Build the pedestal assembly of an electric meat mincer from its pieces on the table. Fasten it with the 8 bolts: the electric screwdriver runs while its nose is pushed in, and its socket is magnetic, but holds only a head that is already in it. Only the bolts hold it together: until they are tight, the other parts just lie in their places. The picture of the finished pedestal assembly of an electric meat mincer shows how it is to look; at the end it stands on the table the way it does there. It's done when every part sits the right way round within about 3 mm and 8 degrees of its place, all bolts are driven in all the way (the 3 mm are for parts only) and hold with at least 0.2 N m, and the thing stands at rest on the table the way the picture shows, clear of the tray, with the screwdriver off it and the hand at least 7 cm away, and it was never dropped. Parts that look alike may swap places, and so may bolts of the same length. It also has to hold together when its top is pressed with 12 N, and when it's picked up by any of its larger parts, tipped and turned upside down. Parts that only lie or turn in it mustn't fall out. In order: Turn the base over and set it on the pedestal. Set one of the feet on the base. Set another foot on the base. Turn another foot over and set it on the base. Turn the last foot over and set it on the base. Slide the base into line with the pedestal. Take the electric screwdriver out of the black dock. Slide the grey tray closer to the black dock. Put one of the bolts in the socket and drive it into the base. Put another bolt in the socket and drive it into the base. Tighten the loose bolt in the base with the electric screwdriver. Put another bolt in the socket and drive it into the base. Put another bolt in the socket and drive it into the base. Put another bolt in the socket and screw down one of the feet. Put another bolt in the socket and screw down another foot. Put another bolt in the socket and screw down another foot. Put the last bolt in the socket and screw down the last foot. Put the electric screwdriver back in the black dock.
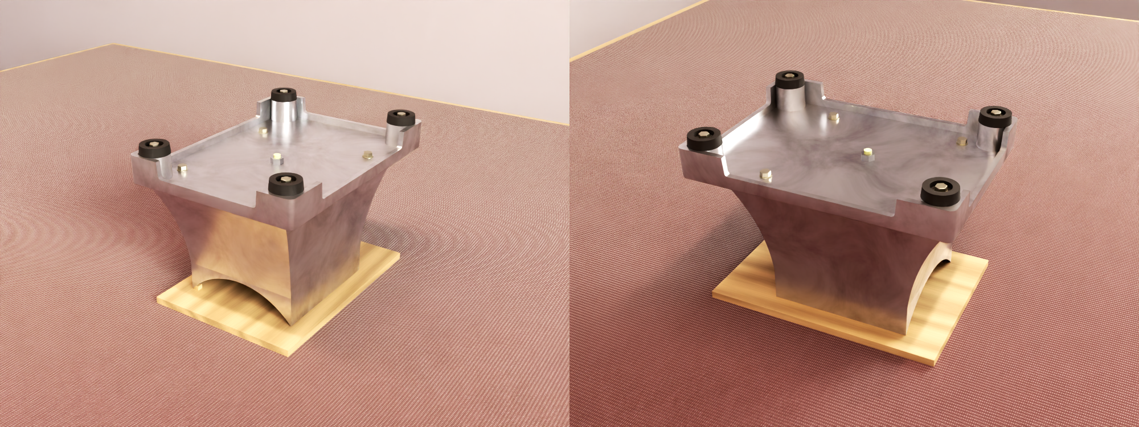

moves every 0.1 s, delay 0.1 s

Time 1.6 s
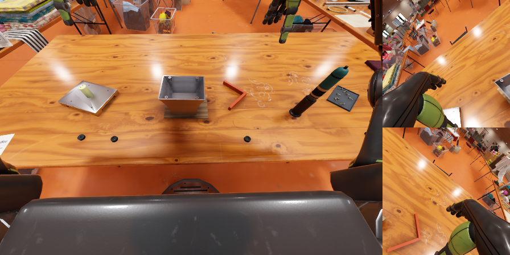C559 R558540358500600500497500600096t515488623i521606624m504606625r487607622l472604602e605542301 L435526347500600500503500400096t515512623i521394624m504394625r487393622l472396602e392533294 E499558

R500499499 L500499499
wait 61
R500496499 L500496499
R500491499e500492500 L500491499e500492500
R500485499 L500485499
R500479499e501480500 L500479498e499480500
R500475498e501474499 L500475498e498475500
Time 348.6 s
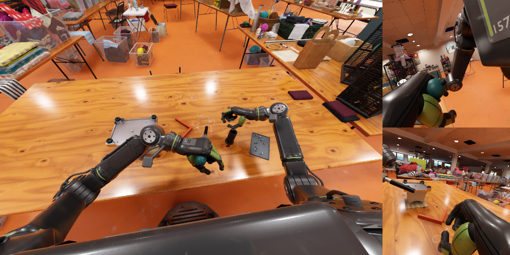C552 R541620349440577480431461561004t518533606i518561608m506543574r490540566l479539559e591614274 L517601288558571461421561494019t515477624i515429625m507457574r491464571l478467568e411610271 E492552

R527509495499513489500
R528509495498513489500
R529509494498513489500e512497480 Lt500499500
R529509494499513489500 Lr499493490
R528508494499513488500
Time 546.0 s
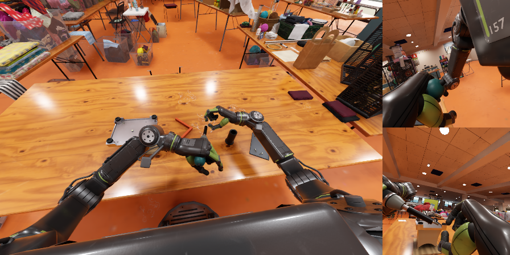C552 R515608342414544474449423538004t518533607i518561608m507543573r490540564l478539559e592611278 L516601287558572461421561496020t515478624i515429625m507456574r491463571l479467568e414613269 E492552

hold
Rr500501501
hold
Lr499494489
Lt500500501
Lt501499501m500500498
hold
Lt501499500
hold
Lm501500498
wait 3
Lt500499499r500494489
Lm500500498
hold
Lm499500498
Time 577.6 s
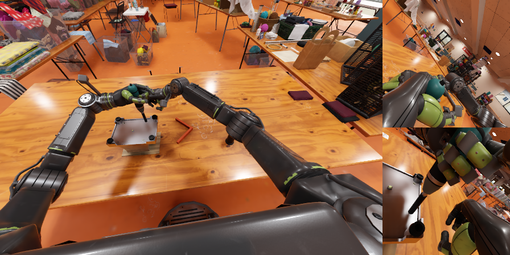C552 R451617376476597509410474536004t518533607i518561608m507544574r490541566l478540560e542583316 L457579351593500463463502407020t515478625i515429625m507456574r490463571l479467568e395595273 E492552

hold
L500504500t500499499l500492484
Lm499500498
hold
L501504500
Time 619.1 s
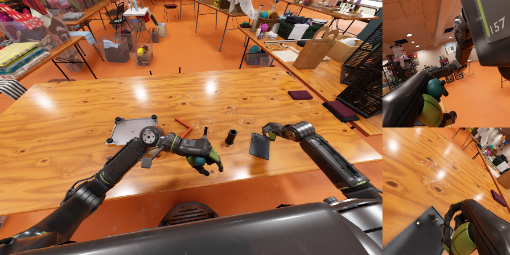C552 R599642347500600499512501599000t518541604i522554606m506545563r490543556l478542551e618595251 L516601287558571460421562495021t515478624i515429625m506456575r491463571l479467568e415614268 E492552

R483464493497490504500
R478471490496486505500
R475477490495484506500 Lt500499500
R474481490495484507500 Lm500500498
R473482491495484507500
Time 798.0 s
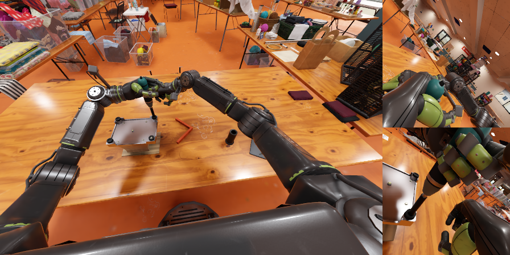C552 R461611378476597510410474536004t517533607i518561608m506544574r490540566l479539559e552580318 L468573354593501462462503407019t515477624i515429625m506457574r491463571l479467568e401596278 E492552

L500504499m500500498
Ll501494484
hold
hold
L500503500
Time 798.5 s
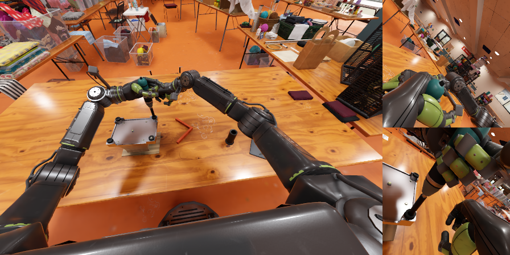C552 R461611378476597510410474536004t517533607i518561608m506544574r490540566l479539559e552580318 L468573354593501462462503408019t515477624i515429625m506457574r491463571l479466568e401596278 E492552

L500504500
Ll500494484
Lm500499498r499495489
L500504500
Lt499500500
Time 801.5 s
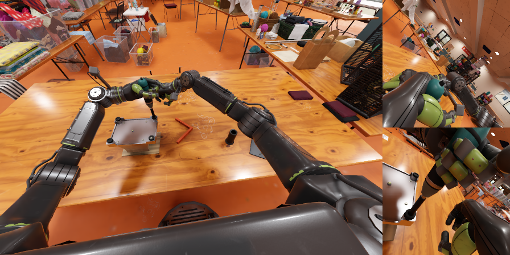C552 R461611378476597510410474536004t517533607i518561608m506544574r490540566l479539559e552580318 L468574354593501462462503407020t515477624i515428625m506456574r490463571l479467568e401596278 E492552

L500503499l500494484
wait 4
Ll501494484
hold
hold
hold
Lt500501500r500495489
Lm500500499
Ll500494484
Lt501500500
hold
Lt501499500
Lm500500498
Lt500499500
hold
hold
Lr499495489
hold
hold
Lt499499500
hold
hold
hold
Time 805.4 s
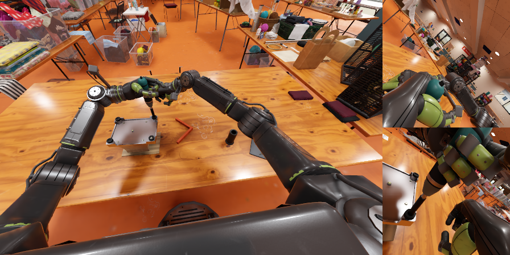C552 R461611378476597510410474536004t517533607i518561608m506544574r490540566l479539559e552580318 L468573354593500462462502407020t515478624i515428625m506456574r490463571l478467568e401596278 E492552

L501483498
L502479498
L502479498
L501482499e496490505
L501488499t500499500
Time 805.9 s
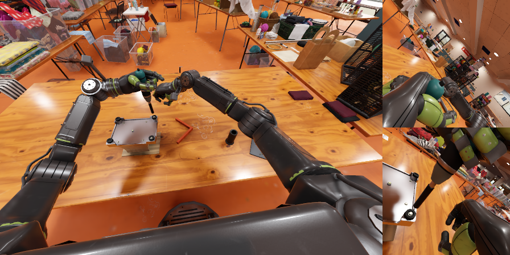C552 R462611378476597510410474536004t517533607i518561608m506544574r490540566l479539559e552580318 L468565353593500462462503407020t515478624i515428625m506456574r490463571l478467568e400593279 E492552

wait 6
Lt499499500
Ll501494484
Lm499500498
Lr500494489
hold
hold
Lt501500500
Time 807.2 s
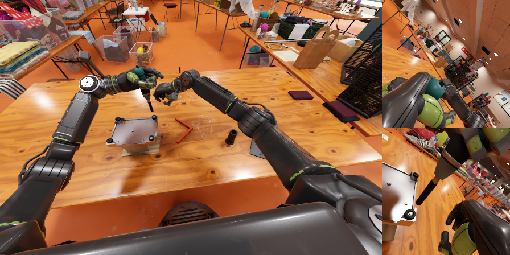C552 R462611378476597510410474536004t517533607i518561608m506544574r490540566l479539559e552580318 L468563353593500462462503407020t515478624i515428625m506456575r491463571l479467568e399592279 E492552

Lm500500499
Lr499495489
Lm501500498
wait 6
Ll500494485
hold
hold
hold
Lm499500498
hold
hold
R503498498 L503499497502501501500l501494484
R509496495499501499500e509496501 L506501492504502501500
R518493492499502498500 L511503486508503501500
R528489489499502498500 L517506479512505502500t499500500m501499498
R536488485498503497500 L521509475514506502500
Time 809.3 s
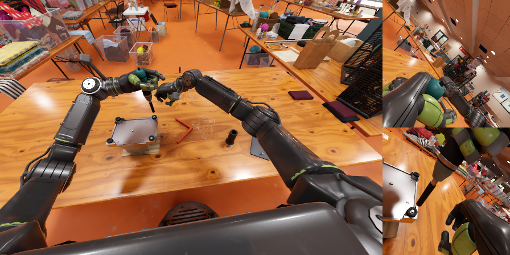C552 R464610377478597509410476537004t517533607i518561608m506544574r490540566l479539559e557579318 L470564351592502460460506408020t515478624i515428625m506457574r490463571l478467568e400594279 E492552

R541487482498503496500 L523510473516507502500
R542487481498503496500 L523510472516507503500r500495488
R545487481497504496500 L521510470516507503500
R546487481497504495500 L521510470516507503500t501500500
R546488481497504495500 L522511470517508503500e506508496
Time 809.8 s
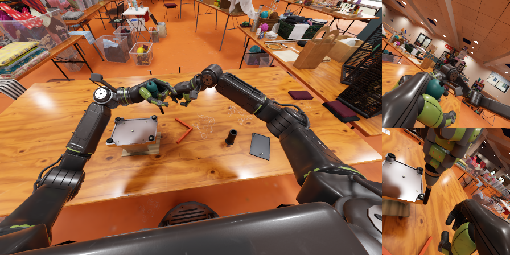C552 R487603368485599507412483544004t517533607i518561608m506544574r490540566l479539559e577578315 L481571336586518452449531420020t514478624i515428625m507456574r491463571l479467568e404601275 E492552

R546490482497504496500 L522512470517508503500m500500498
R546493482498504496500 L522513471516508502500
R547496481498504496500e537490479 L522514471516508502500m499500498
R548499481498504496500 L521513472516507503500
R549500482498504496500 L520514472517507504500t500499499
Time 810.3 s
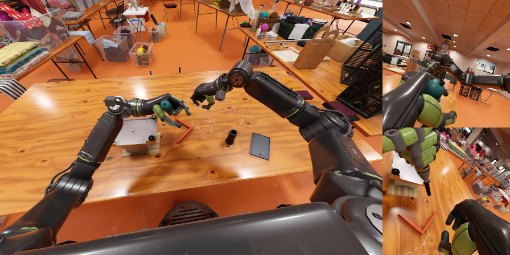C552 R512600358493600505415492551004t517533607i518561608m506544574r490540566l479539559e598574305 L493579320578536448437550440021t515478624i515428625m506456574r491463571l479467568e408607272 E492552

R547501482498504497500 L520514471517508503500
R546503482498504497500 L520515470516508503500t500499500r499495489
R545505482498504497500 L520517468516508503500
R545508481498504498500 L521518465516508503500m500500499
R545510482499504498500 L521518465516508503500
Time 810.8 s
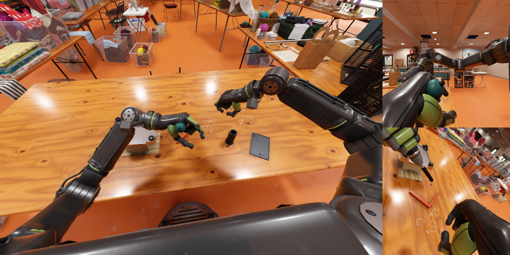C552 R538602349499600502419498558004t517533607i518561608m506544574r490540566l479539559e616569288 L504589305568555452427560467020t515477624i515429625m506456574r490463571l479467568e412611270 E492552

R545514483499504498500 L520517467515507503500
R543520485499504498500 L517515473514506503500m501500498
R541524486499504499500 L513513478511505502500e503502501
R540526487499504500500 L509509484508504502500
R539527488499504500500 L504505490505503501500
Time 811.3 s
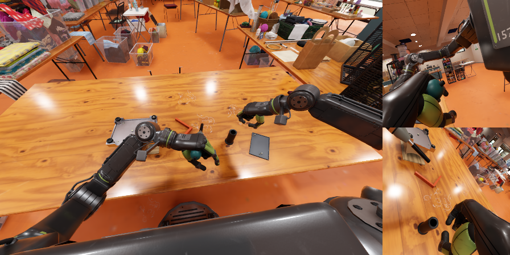C552 R562611341502600501423501564004t517533607i518561608m506544574r490540566l479539559e628559268 L514599290560569459422562492020t515477624i515429625m506456574r490463571l479467568e415615267 E492552

R538529489500504500500 L501501495
R536532488500504500500
R535535489500504500500 L499498499m500500498
R532534490500504500500 Lt500500501l500494485
R527529492500503501500 Lm499500498
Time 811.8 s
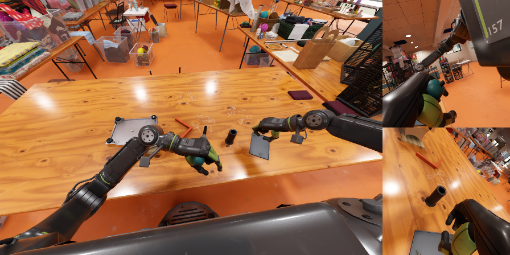C552 R581626336501600500428501569004t517533607i518561608m506544574r490540566l479539559e630550258 L515601287558571460421562496020t515477624i515429625m507456574r490463571l479467568e415615267 E492552

R522523493500502501500
R515516494500502500500
R508508496 Lt500499499
R503502498
hold
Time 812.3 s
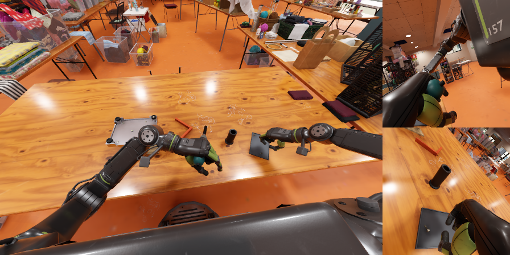C552 R593640332500600499431500573004t517533607i518561608m506544574r490540566l479539559e630550257 L515601287558571460421562496021t515478625i515429625m506457574r490463571l478467568e415615267 E492552

hold
Ll501494484
Lm501500498
hold
Lr500494489
hold
hold
hold
Lm500499498
hold
hold
Lm499500498
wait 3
Lr499495488
Lt499500501
hold
hold
Lt500499500m500500498
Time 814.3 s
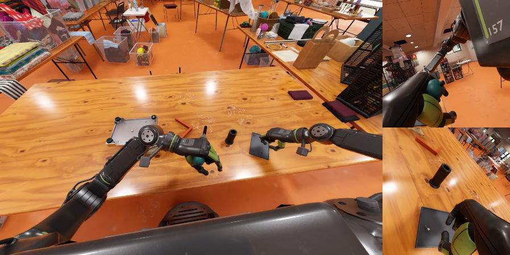C552 R594640332500600499431500573004t517533607i518561608m506544574r490540566l479539559e631550257 L515601287558571460421562496020t514478625i515429625m506456575r490463571l479467568e415615267 E492552

hold
Lm501500499
hold
Lt501499499
Lm500500498
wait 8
Lm499500498
hold
hold
R499499499 Lt500500501l501494485
R497502497501501500500 Lt500501501m500500498
R494508494501502500500
R491514490500504500500
R489518488500505500500 Lt500499500
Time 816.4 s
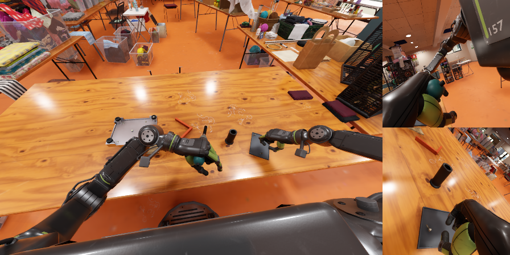C552 R593642331500600500433500574004t517533607i518561608m506544574r490540566l479539559e631550258 L515601287558571460421562496021t515479625i515429625m506456574r490463571l479467568e415615267 E492552

R489518490501504500500 Lm501500498
R493515493501503500500 Ll500494485
R496511496
R499509498 Lt500498499
R500505499
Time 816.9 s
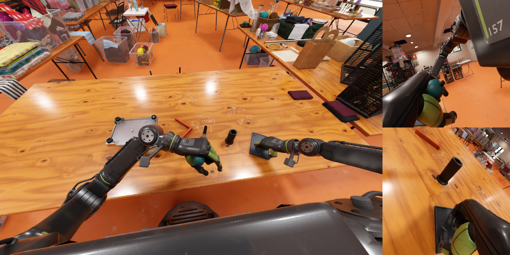C552 R589651327499600500437499578004t517533607i518561608m506544574r490540566l479539559e630553259 L515601287558571460421562496021t515479625i515429625m507456574r490463571l478467568e415615267 E492552

hold
hold
Lm499499498
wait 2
Ll501494484
R499500500 Lt500501500m500500498
R499501500
R499501499
R499502499
Lt500500501
Lm501500498r500494489
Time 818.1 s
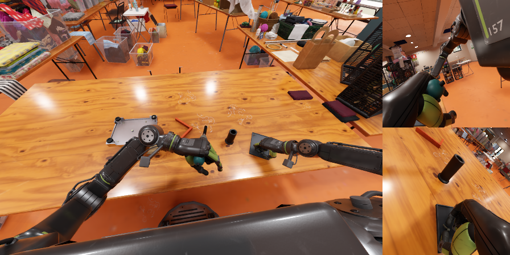C552 R590653328499600501437499578004t517533606i518561607m506544574r490540566l479539559e630555260 L515601287558571460421562496021t515478625i515429625m506456574r490463571l479467568e416615268 E492552

hold
R499503499t501506498i501495498m500500498r500500498l500500499
Rt501510495i501491496m500500497r500500497l500500497 Lm500500498
R499502498t502511494i502490495m500500497r500500497l501500497
Rt501508496i501493497m500500497r500500497
R499501498t501506498i501494498m500500497r500500497l501501498 Lt500499499
R499502498t501507498i501493498m500500497r500500497l500500498 Lt500498499
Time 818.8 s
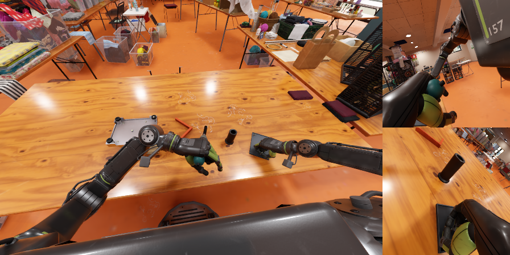C552 R589654328499600501437499578000t518540603i519555604m506544570r490540563l479539556e630555260 L515601287558571460421562496021t515478625i515429625m506456574r491463571l479467568e416615267 E492552

Rt501507497m500500497r500500497l500500498
Rm500500497r500500497l500500498 Lr499495488
Rt500506497m500500497l500501498 Lm499500498
Rt501507496i502493496m500500497r500501498l500501498
Rt501508496i502492496m500501498
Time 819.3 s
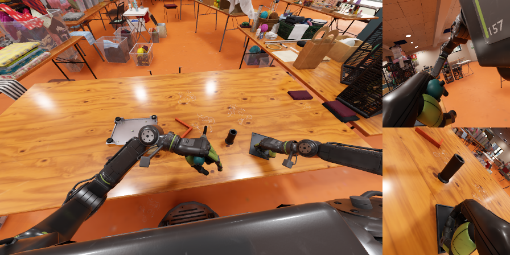C552 R589653328499600501438499578000t518540604i519555605m507544565r491540558l479540553e630555260 L515601287558571460421562496019t515477624i515429625m506456574r491463571l479467568e416615268 E492552

Rt501509496i501491496r499501499l500501499 Lt500501500
Rm500501499r499501499l500501499
hold
Rr500502499 Lm500500498
Lt500500501
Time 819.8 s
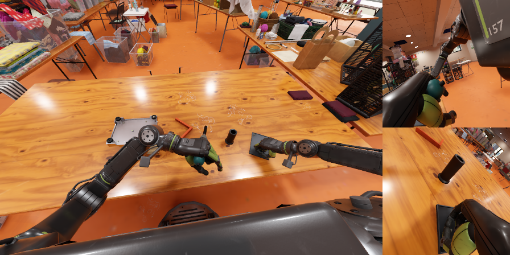C552 R589653328499600501437499578000t518540604i519554606m507545563r490542556l478542551e630555260 L516601287558571460422562496020t515478624i515429625m506456574r490463571l479467568e416615268 E492552

Lm501500498
Ll500494485
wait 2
R500503499499500499500 Lt500499499
R500502499
R500501499498500499500 Lt500498499
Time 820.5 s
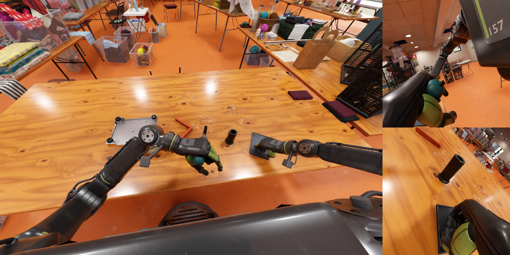C552 R589653328499600501437499578000t518540604i519554606m507545562r490543556l478542551e630555260 L516601288558571460421562496021t515478625i515429625m507456574r490463571l478467568e416615268 E492552

R500500499
R500499499
R500498499500500499500 Lm499500499
R499496499500501499500 Lt500500501l501494484
R499495499500505499500
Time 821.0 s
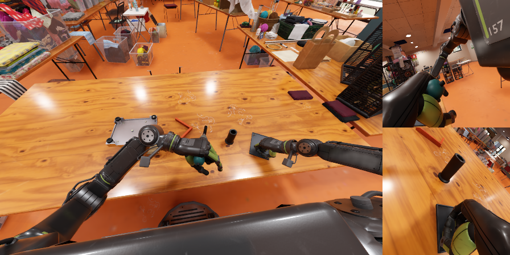C552 R589653327501600499438501578000t518541605i519554606m507545562r490543556l478542551e630555260 L515601287558571460421562496019t515477624i515429625m506456575r490463571l478467568e415615267 E492552

R499496499500509500500 Lm500500498
R498497499500512500500 Lt501500500
R498498500500513500500
R498498501500514500500i502491494
R499498501500516500500
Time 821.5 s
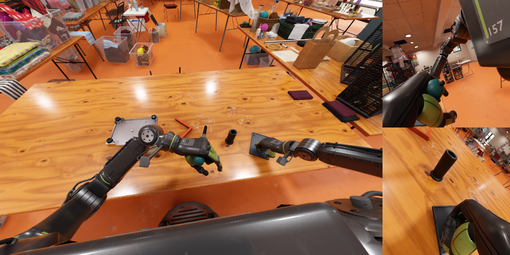C552 R589652328501600499453502588000t518541605i519554606m507545562r490543556l478542551e630553259 L515601287558571460421562496020t515478625i515429625m506456574r490463571l479467568e415615267 E492552

R499498501500518500500
R499498501501519500500 Lt500499500
R499498501501518500500
R499498501500518500500
R499498501500518500500
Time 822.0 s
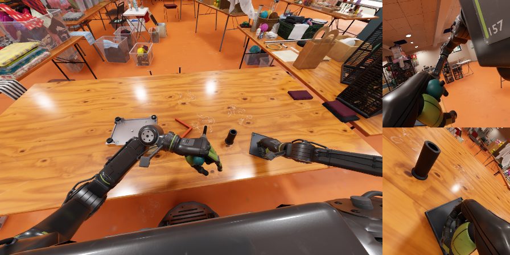C552 R589652329500600499485501599000t518541605i519554606m507545562r490543556l478542551e630554259 L515601287558571460421562496020t516478625i515429625m506456574r490463571l479467568e415615267 E492552

R498497501500518500500 Lm501500498
R499497500500518499500 Lt499499499
R499498500500518499500
R499499500500518500500
R499499501500518500500
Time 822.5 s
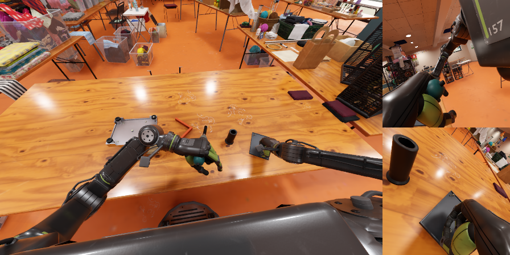C552 R589651329500600499519501598000t518541605i519554606m507545562r490543556l478542551e630558261 L515601287558571460421562496019t515477624i515429625m507456574r490463571l479467568e415615267 E492552

R498499501500518500500
R498499501500517500500 Lt500501500m499500498
R498500500500517499500 Lt500501501
R499500500500518499500
R499500500500518500500 Lm500499498
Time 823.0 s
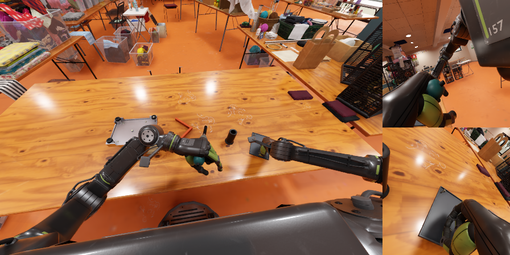C552 R589651330500600499550501586000t518541605i519554606m507545562r490543556l478542551e628565265 L515601287558571460421562496020t515478624i515429625m506457574r490463571l479467568e416615267 E492552

R499499501500518500500
R498499500500518500500
R498499500500518499500
R499500500500517499500
R500500500500517500500e493510511 Lm500500498
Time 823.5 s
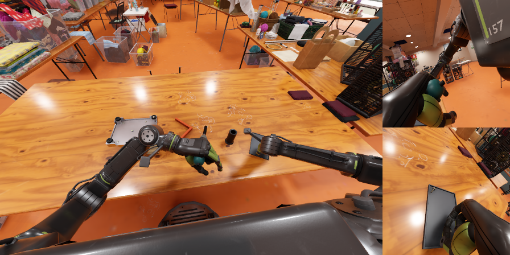C552 R588651331500600499576501565000t518541605i519554606m507545562r490543556l478542551e625573269 L515601287558571460421562496021t515478625i515429625m506456574r490463571l479467568e416615267 E492552

R500500500500516500500 Lt501499500
R500500501500513500500 Lr500494489
R500502500500509500500
R499504500
R499504499500501499500t502508496 Lt500498499r499495489
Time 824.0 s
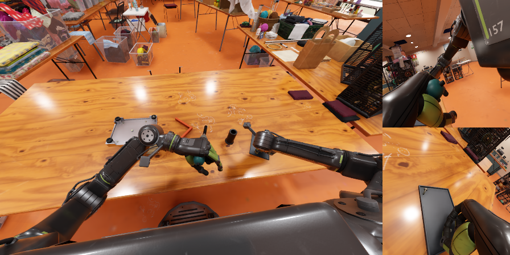C552 R588653331499600499589501545000t518541605i519554606m507545562r490543556l478542551e621577273 L515600287558571460421562496021t515478625i515429625m506456574r491463571l479467568e416615267 E492552

R499502499
Rt501505498i501494497 Ll500494485
Rt500501500i500499500
Rt500498500i500502500
Rt500496500i500504500 Lt499500500
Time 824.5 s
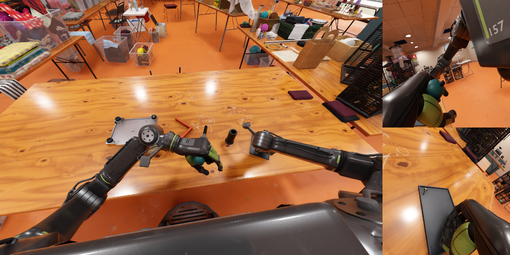C552 R589653332500600500590500544000t518540605i519554606m507545562r490543556l478542551e621578274 L516600287558571460421562496019t515477624i515429625m506456574r490463571l478467568e416615268 E492552

Rt500492502i499508501m500499502r500499502l500499501 Lt499501501
Rt499491503i498509503m500499507r500499504l500498504 Lt500501501m501500498
Rt500491503i498510503m500498507l501497504
Rt499492502i498508503m500499507r500499506l501499505
R499501498t500494502m500500505 Lm500500498
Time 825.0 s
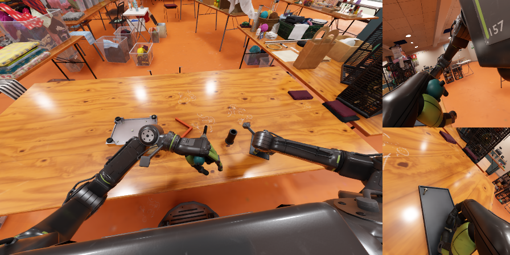C552 R589653332500600500590500544006t517531606i518563606m507543569r490542560l479539555e621578274 L516600287558571460421562496020t515478625i515429625m507456574r490463571l478467568e416615268 E492552

R499498498t500499500i499501501r500499505l500500504 Lr500495488l501494484
R499496498t501506498i501495499m500501500r500500501l500500501
R499493498t501512496i502490496m500500497r500500497l500501498
R499492499500500500500t501512495i502489495r500500497l501500497
Rt499496502i499503502m500500503r500500503l500499502 Lm499500498
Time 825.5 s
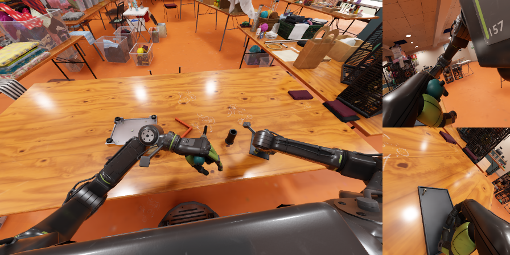C552 R588651331500600499590501545002t518535604i519560606m507544572r490541564l479540558e621578274 L516600287558571460421562496020t515478625i515429625m507456574r491463571l479467568e416615267 E492552

Rm500499503r500500502l500500502
Rm500500502r500500502l500500502 Lt500499499
Rt500497501m500500501r500500501l500500501 Lr499495489
hold
hold
hold
Lm500500498
hold
Lt500500501m501500498
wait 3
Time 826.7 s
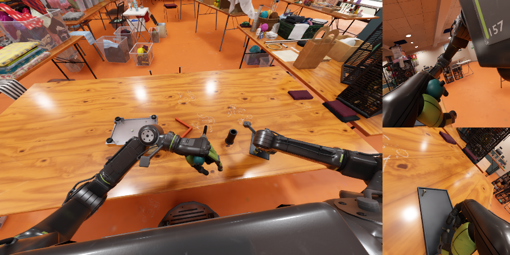C552 R588651331500600499590501545007t517531606i518563608m507543574r490540566l479539559e621577274 L515600287558571460421562496020t515478625i515429625m506456575r490463571l478467568e416615267 E492552

hold
hold
hold
Lm500500499
hold
Lm499500499
Lt500499499l500494485
hold
Lm500500498
Lt500499500
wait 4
Lt500500501
R500497499t500501500i500499500 Ll501494484
R500491499t501504499i501496499m500500499r500500499l500500499
R500487500497498501500t501508497i501493497m500500497r500500497l501500497
R499490500492494502500t501509496i502492496m500500497 Lt500500499m501500498
R499494501488490502500t499498501i499502501m499500501r500500502l500500502
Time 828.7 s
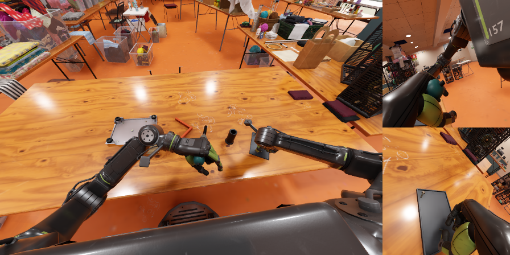C552 R589647331499600496588503547000t518536604i519558606m507543572r490540564l479539557e622576274 L515600287558571460421562496020t515478625i515429625m506456575r490463571l479467568e416615267 E492552

R499497501486489503500i499505503r500500502l500500502
R498498501486488503500t499494503m500500502r500500502
R498498500486488503500l500500501 Lr500494489
R498497500486488503500
R498497500486488503500 Lm499499498
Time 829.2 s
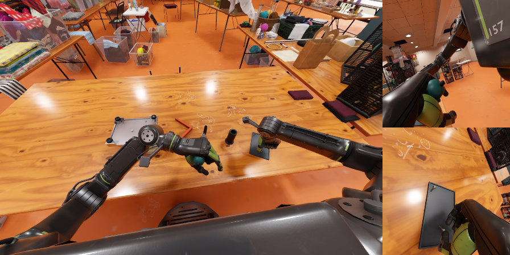C552 R588646331497595469576522561004t517533606i518561608m506543574r490540566l479539559e622574276 L515600287558571460421562496020t515478624i515429625m507456574r491463571l479467568e416615267 E492552

R498497501487488503500 Lt500499500
R498497500487488504500
R498497500487488504500 Lm500500498
R498498500488487505500
R498498500489487506500 Lt500500501r499495488
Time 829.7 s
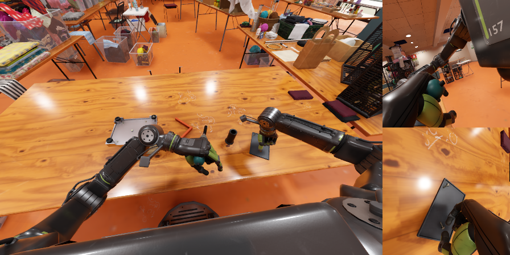C552 R588645331501584446559543569004t517533607i518561608m506543574r490540566l479539560e619575280 L515600287558571460421562496020t515477624i515429625m506456574r491463571l479467568e416615267 E492552

R498498499490486506500
R499498500490486506500
R498498500491486507500
R497498500492486508500
R498497500492485509500
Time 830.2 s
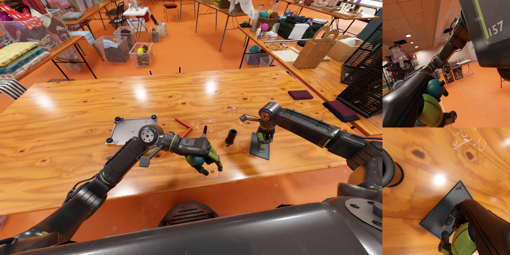C552 R587645330507573432533563571004t517533607i518561608m506543574r490540566l479539560e617576283 L515600287558571460421562496021t515478625i515429625m506456574r490463571l479467568e416615267 E492552

R499497500492485509500
R499497500493486509500 Lt500499499
R498497500494486509500
R497497500495485510500e498498504 Lt500499499
R497497500495485510500
